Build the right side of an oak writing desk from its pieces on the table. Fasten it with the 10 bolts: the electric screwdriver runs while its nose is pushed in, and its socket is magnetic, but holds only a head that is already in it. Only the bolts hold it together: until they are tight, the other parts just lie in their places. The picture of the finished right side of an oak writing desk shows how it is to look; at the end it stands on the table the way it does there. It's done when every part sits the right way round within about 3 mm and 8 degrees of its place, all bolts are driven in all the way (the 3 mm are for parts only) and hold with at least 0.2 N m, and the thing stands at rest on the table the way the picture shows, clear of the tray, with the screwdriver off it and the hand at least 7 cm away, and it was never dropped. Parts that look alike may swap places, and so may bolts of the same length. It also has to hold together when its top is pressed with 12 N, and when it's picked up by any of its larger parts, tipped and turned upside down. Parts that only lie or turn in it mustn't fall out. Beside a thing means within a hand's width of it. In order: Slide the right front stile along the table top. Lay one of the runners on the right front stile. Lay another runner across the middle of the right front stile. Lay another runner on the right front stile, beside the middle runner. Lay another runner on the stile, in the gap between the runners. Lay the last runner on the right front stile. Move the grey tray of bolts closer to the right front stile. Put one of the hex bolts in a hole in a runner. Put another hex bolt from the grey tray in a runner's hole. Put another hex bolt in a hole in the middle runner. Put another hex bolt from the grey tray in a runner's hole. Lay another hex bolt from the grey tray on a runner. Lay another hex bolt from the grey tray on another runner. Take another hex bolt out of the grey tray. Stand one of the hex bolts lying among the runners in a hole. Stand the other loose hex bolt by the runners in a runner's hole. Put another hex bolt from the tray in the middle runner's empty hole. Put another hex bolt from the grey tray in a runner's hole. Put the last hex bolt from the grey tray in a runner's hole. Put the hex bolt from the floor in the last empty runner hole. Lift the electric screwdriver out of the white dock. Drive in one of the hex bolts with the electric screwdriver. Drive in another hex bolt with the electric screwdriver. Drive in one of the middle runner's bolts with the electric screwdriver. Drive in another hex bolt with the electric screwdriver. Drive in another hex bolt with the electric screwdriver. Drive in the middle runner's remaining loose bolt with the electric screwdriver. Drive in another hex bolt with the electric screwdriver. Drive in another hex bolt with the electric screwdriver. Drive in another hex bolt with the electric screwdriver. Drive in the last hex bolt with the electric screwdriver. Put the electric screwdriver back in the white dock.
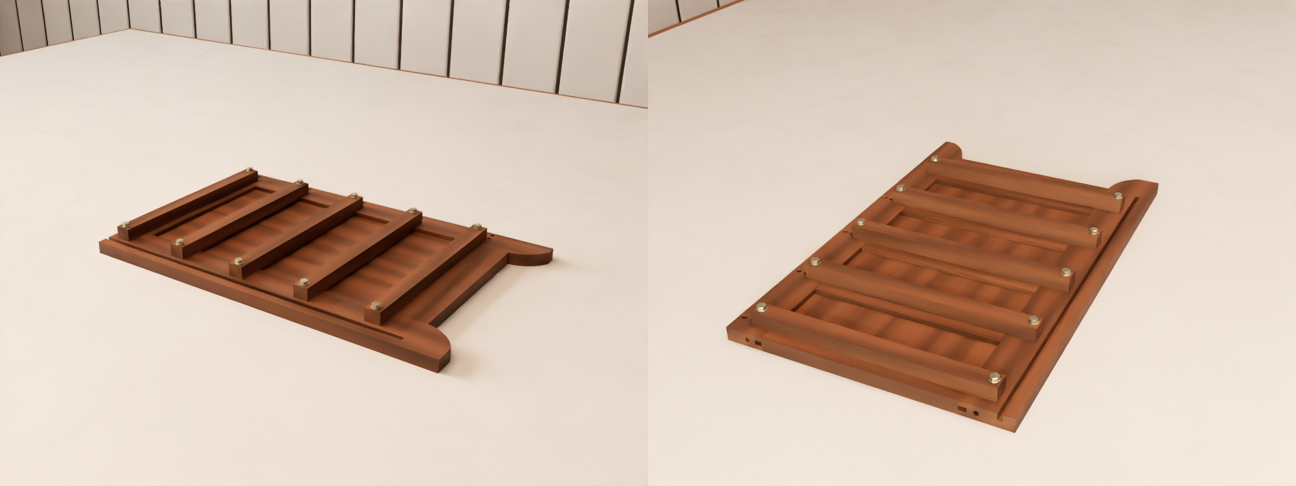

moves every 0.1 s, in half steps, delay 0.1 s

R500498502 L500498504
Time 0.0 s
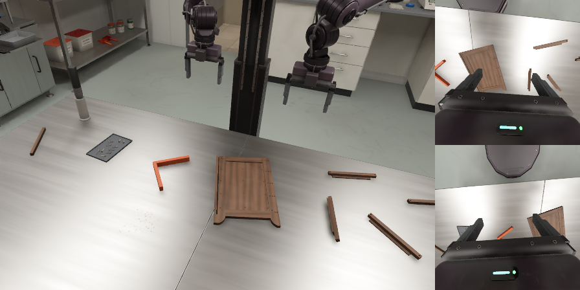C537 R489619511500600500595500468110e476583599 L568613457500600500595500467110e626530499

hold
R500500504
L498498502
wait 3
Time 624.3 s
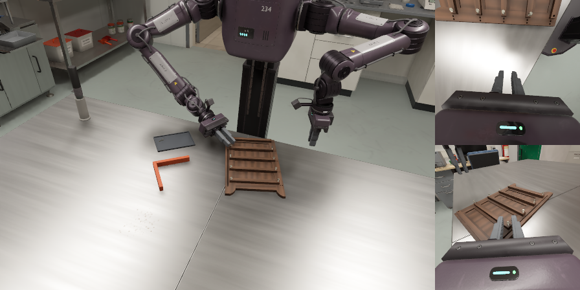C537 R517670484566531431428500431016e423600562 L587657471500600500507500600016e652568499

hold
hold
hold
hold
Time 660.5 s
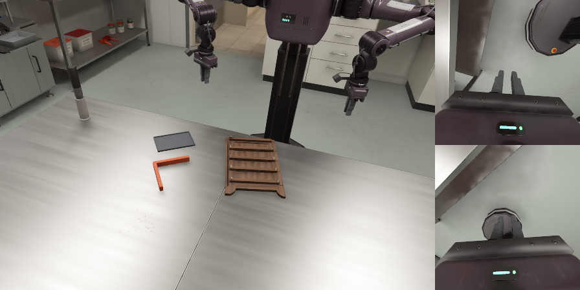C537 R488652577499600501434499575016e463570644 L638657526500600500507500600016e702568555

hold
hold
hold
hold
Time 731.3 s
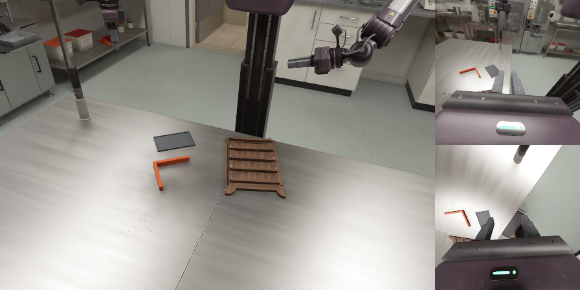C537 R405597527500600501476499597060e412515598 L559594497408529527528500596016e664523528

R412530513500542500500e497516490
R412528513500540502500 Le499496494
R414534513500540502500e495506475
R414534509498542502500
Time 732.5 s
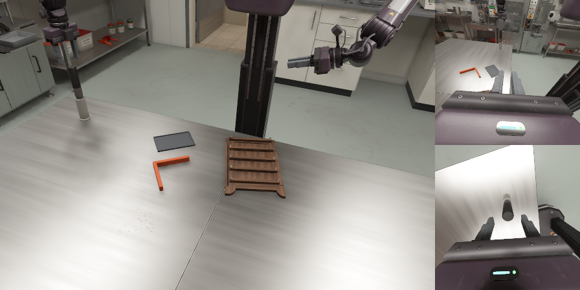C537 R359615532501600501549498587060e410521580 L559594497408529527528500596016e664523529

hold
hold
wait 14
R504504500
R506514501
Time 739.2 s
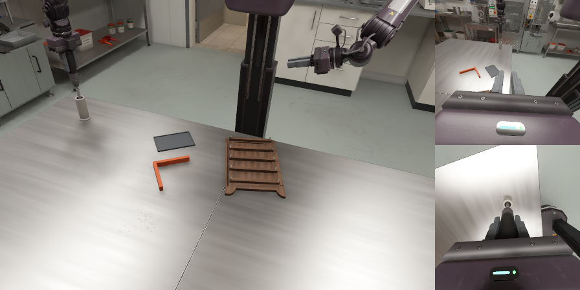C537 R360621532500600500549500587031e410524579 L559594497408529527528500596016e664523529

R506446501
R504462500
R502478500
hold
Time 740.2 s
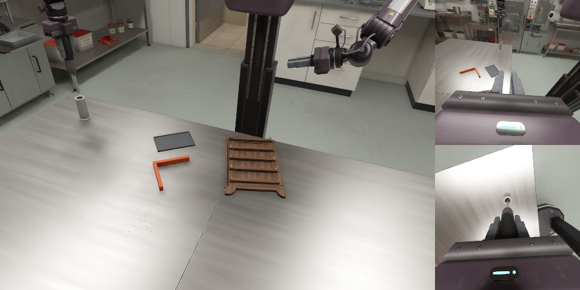C537 R360610532500600501549499587031e410520582 L559594497408529527528500596016e664523529

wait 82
B500501500
B500507500
B500518500
B500531500
B500543501
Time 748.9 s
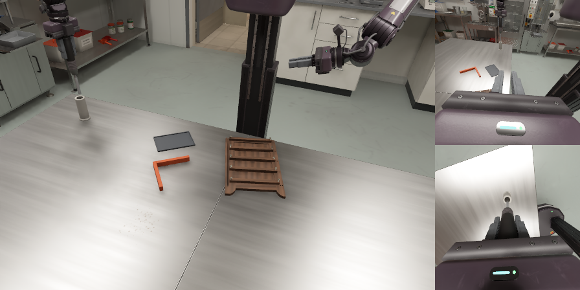C537 R362610531501600500549499587031e414520581 L561594496408529527528500596016e667523528

B500552501
B501556501
B501557501
B500555501
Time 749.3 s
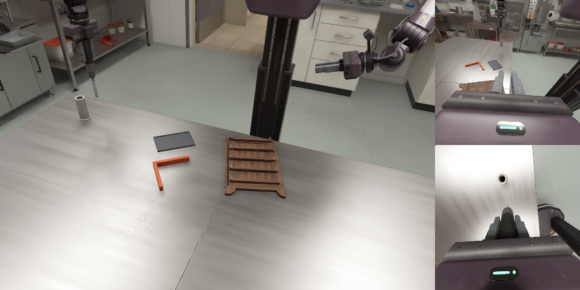C537 R384609523500600500549500587031e434520574 L584594489408529526528500596016e688523521

B500550501
B500542501
B500532501
B500520500
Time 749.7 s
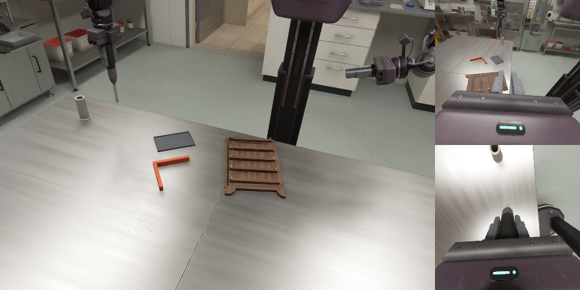C537 R406609515500600501548499588031e455520566 L605594481408529526527500596016e709523514

hold
hold
hold
hold
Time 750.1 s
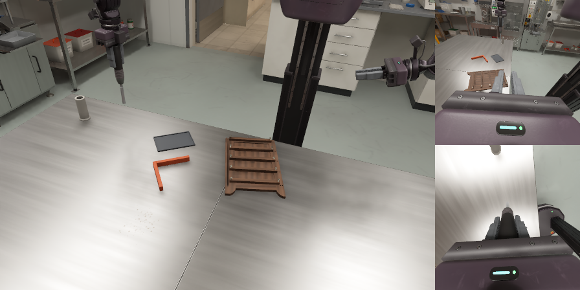C537 R410609513500600501548499588031e460520564 L610594480408529526527500596016e714523512

hold
hold
hold
hold
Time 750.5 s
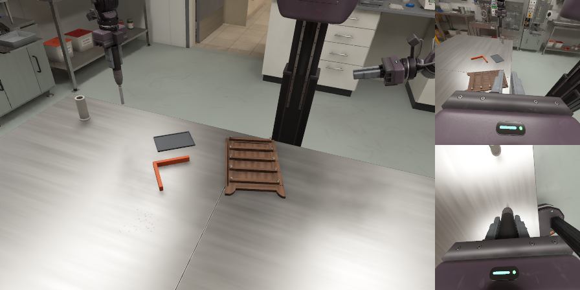C537 R410609513500600501548499588031e460520564 L609594480408529526527500596016e714523513

hold
hold
hold
hold
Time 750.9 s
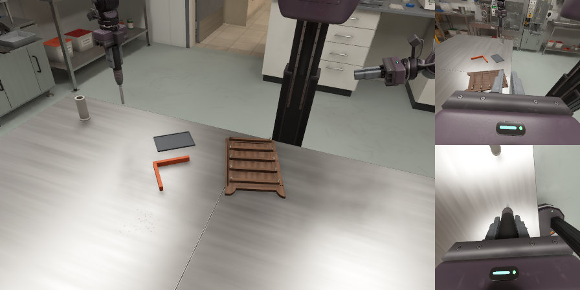C537 R410610514500600501548499588031e460520564 L609594480408529526527500596016e714523513

hold
hold
hold
hold
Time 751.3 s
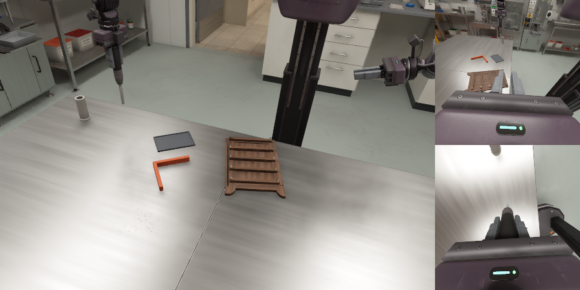C537 R410609514500600501548499588031e460520564 L609594480408529526527500596016e714523513

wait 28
L502500502500500500484
R512496501 L498504504
R524496499500498500500 L489512505500498498500
R543496497500496500500 L477524509500496496500
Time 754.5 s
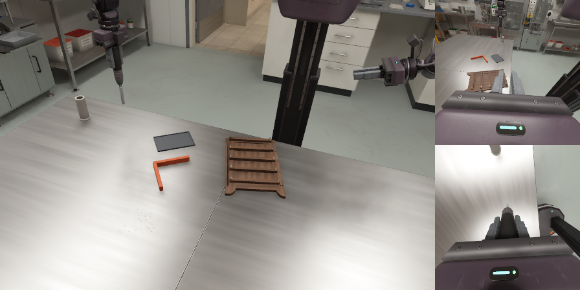C537 R410610514500600501548499588031e460520565 L608595480408529526527500596016e714524512

R559498495500494500500 L462536511499494494500
R580500492500492500500 L450548514499490492500
R594502490500492500500 L441558517499490490500
R600502488500492500500 L437562518499488488500
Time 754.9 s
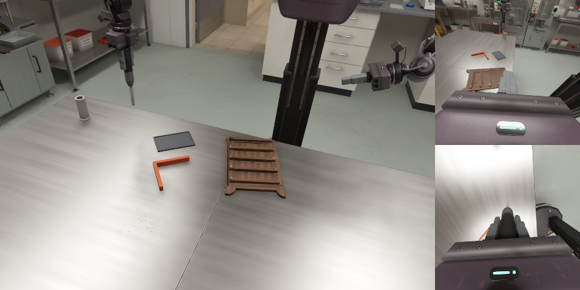C537 R422610512500600501544499590031e460521572 L600602482408533522523499597000e711528506

R604502491500492498500 L434562516499488488500
R604500491500490498500 L431560518499488490500
R600498488500490498500 L431560520499488490500
R600498488500492498500 L433562520499486488500
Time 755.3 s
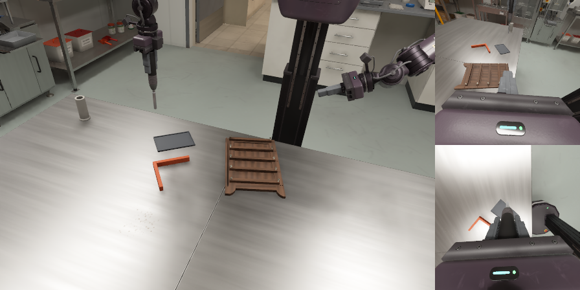C537 R444611509500600501538499592031e460523578 L584616486410541515515497599000e705539495

R600502490500492500500e498492486 L433562518499486490500
R600504490500490500500 L434564516499486490500
R600506488500490500500 L432564516497486490500
R600506488500490498500 L433562518497486492500e432572477
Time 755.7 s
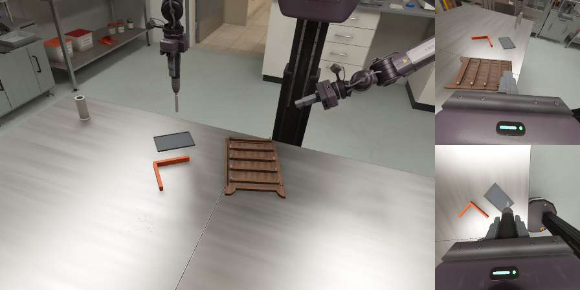C537 R466612507499600501532499595031e460522576 L569630490412548506505497600000e693554487

R598502490500492498500e500488454 L433558520499486492500
R598502490500492500500 L435558520499486492500
R598500488500490500500 L435558520499486492500
R598502492500490498500 L437560518497486492500
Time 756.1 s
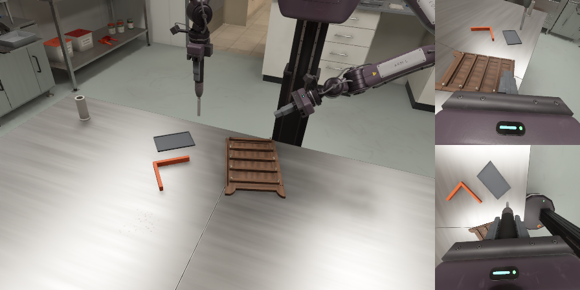C537 R487614503499600501525500597031e460520566 L553644493415553497494498600000e677569484

R596500490498492500500e511488425 L437558516497486494500
R588502491500492500500 L446558515499488494500e431552522
R575504493500492500500e519494430 L456554513499492496500
R555502495 L475548509498494498500
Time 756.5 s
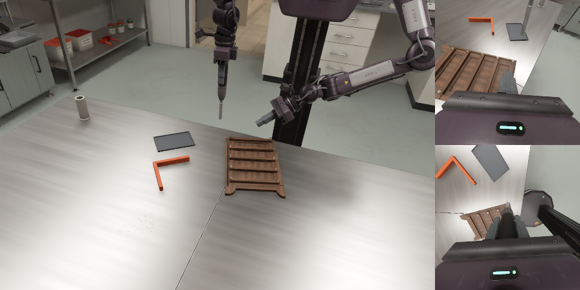C537 R507615501499600501518500598031e462519551 L539657497419558488485499599000e661581488

R535496494500498500500 L487534506498496498500
R518498502 L497526506500498498500
L500514502
L502510500
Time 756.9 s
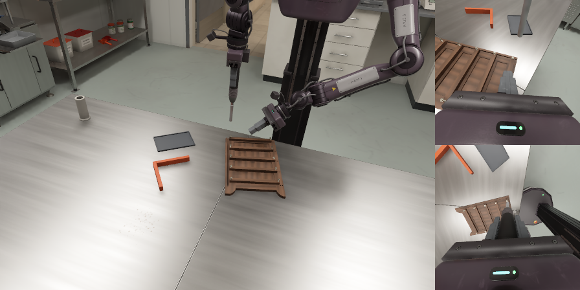C537 R515616500499600501516499599031e464518543 L535666498421559485482500598000e653586492

L502506500
hold
hold
hold
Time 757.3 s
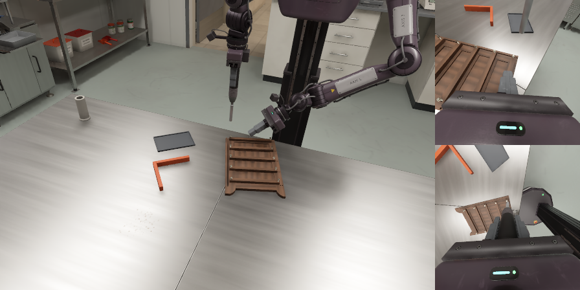C537 R515616500499600501516499599031e464518543 L535668498421559485481500598000e653587493

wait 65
R504500500 L502500500
R504506500 L504504500
R502514500 L504508500
R504526500 L504514502
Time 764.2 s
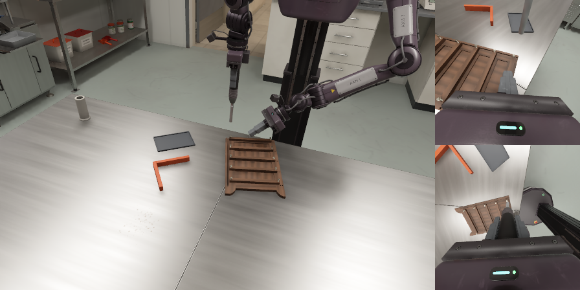C537 R515617500499600501516499599031e464519542 L535669498421559485481500598000e653587493

R506534499 L504518502
R506538497 L504518502
R506538497498500500500 L506516501
R506532497 L508516503
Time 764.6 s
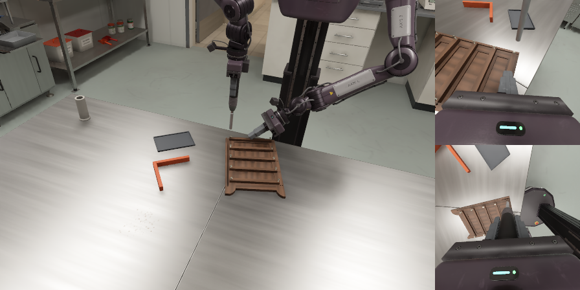C537 R516626499499600501516499599031e465522540 L535672498420558485481500598000e651588494

R504524499e506508485 L512522501
R502514498 L512524501
R502506498 L514526502
R502502500
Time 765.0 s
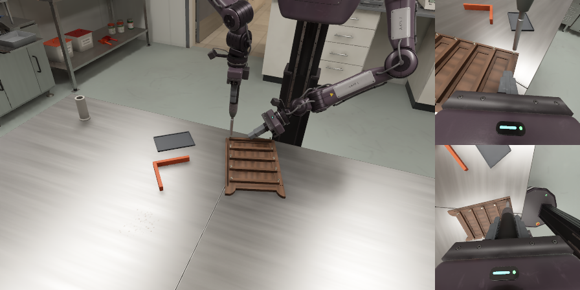C537 R516631498499600500516500599031e466525537 L535672498419556485481500598000e652589494

hold
R500498500
hold
hold
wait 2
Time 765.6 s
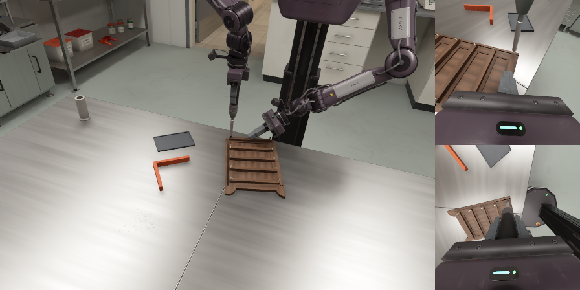C537 R516632499499600500516500599031e466525537 L535672498419556485481500598000e652589495

hold
hold
hold
hold
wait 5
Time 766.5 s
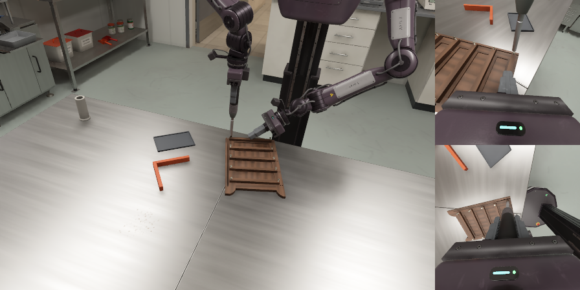C537 R516631499499600500516500599031e466525537 L535672498419556485481500598000e652589495

hold
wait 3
R502498500
R502502502
R502504502
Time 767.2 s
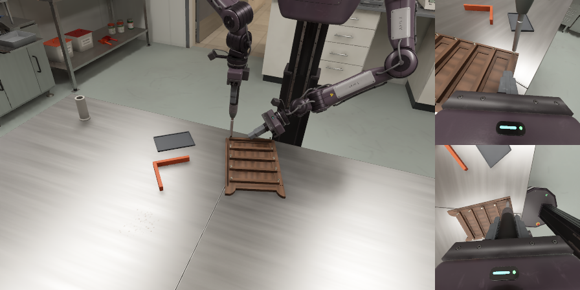C537 R516632499499600500516500599031e466525537 L535672498419556485481500598000e652589495

R504504500
R504506500
R502508500
R502506500
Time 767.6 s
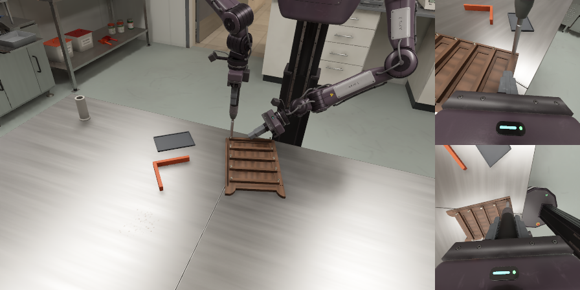C537 R517633499499600501516500599031e467526536 L535672498419556485481500598000e652589495

R502508500
R502510502500500498500
R500510502
hold
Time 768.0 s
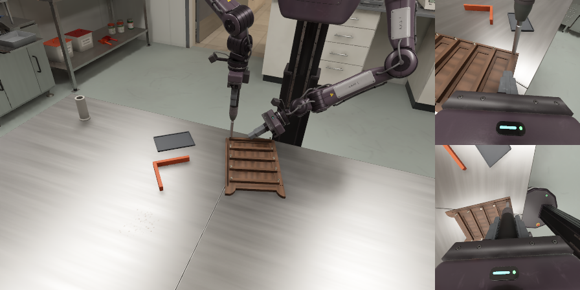C537 R517634499498600501516500599031e467527535 L535672499419556485481500598000e652589495

R500508502
R500508502
hold
R500508502
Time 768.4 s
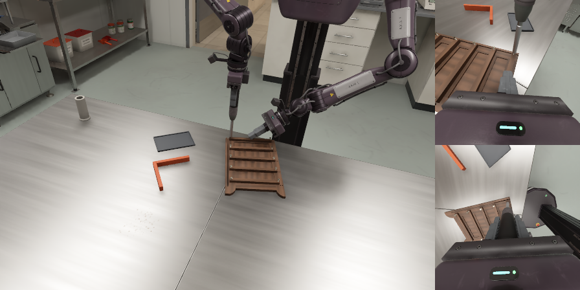C537 R516634499499600501516499599031e467527536 L535672499419556485481500598000e652589495

R500508500
hold
hold
R502506502
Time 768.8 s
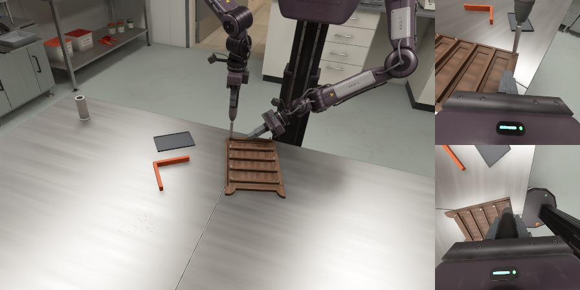C537 R516635499499600502516499599031e467527536 L535672499419556485481500598000e652589495

hold
R502508502
R500508502
R500508502
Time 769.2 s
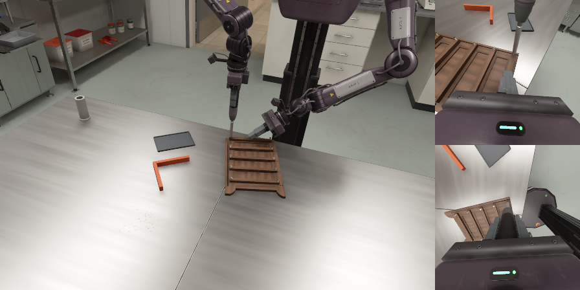C537 R516635499499600501516499599031e467527536 L535672499419556485481500598000e652589494

hold
R502508500
hold
hold
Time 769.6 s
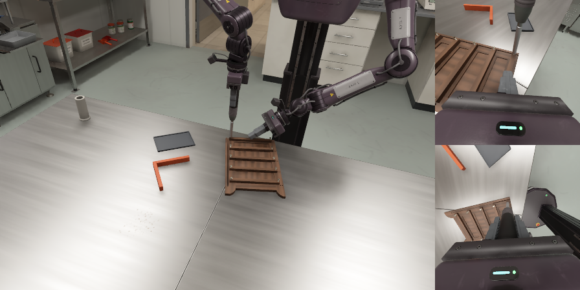C537 R516635499499600501516499599031e467527536 L535672499419556485481500598000e652589495

R502508502
hold
R502508502
hold
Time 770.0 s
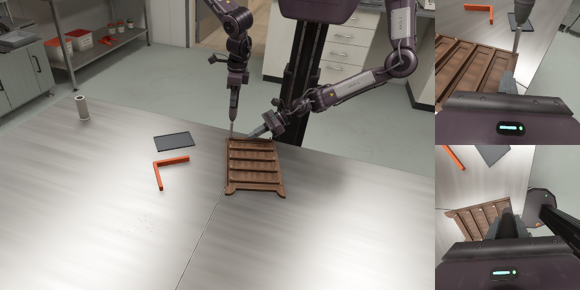C537 R516635499499600501516499599031e467527536 L535672499419556485481500598000e652589494

hold
R502508502
hold
hold
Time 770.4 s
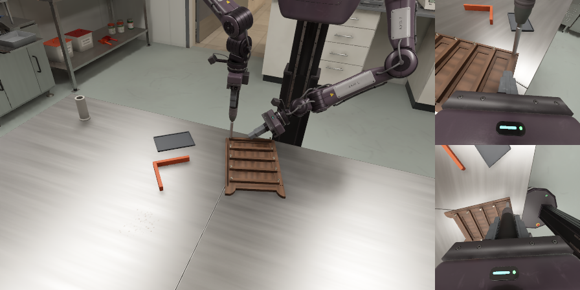C537 R516635499499600501516499599031e467527536 L535672499419556485481500598000e652589494

hold
hold
hold
R500508502
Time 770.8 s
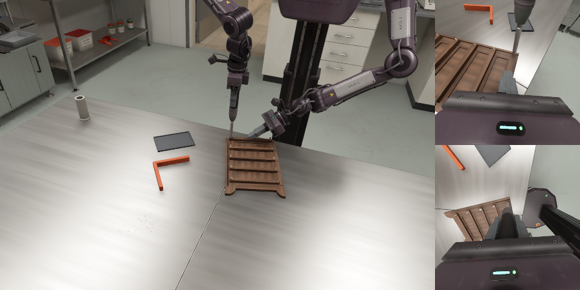C537 R516635499499600501516499599031e467527536 L535672499419556485481500598000e652589494

hold
hold
R502508502
hold
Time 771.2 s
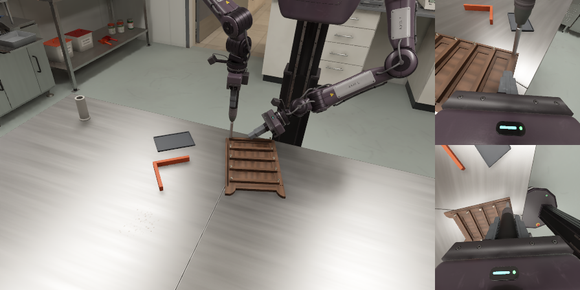C537 R516635499499600501516499599031e467527536 L535672499419556485481500598000e652589494

hold
R502508502
hold
hold
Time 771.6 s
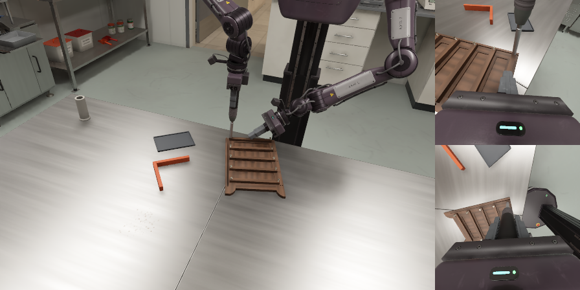C537 R516636499499600501516499599031e467528536 L535672499419556485481500598000e652589494

hold
hold
hold
R502508502
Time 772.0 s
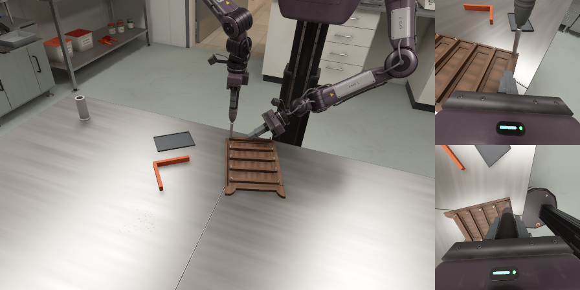C537 R516636499499600501516499599031e467528536 L535672499419556485481500598000e652589494

hold
hold
hold
R502508500
